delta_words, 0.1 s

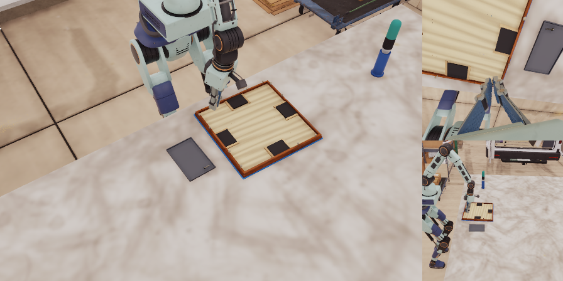R -1 1015 981, -14 99 8, -50 0 -87, 6. Base. Camera 1099, -1 78 63, 100 1 0

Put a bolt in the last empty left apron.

R right 16 down 7 away 34 tipaway 8 cw 11 tipleft 10 close 6 B500500500
